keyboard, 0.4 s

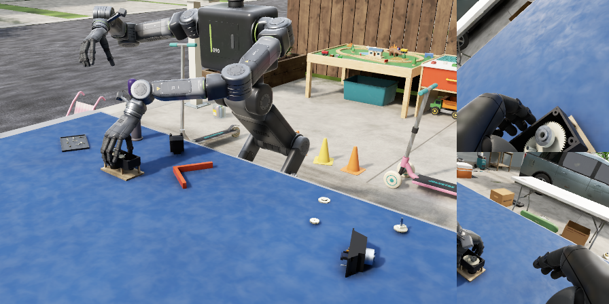R -463 371 1782, 25 91 -34, -44 -21 -87, 96, tips 15 -12 123, 21 106 124, 4 106 125, -13 107 122, -28 104 102. L -356 611 1465, 0 100 -1, 66 1 75, 73, tips 14 -3 124, 21 -91 125, 4 -91 125, -13 -91 122, -27 -92 108. Base. Camera 1423, 0 38 93, 100 0 0

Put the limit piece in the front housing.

L> d23 r32 s4 e2 x1
